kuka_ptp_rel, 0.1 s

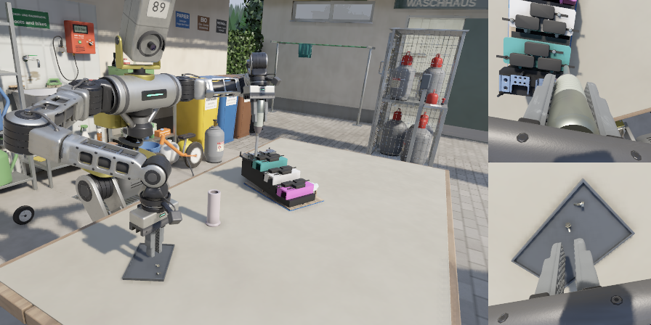R joints 78 61 -93 93 -94 79 35, 440 -339 47, -6 1 -100, -4 -100 -1, 13. L joints 91 63 -64 116 -82 104 27, 397 252 285, 16 -9 -98, -47 -88 0, 34. Torso joints 365. Base. Camera 963 -850 526, -46 83 -32, 86 51 7

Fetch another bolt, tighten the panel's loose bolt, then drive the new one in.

L: GRIP(23.7)
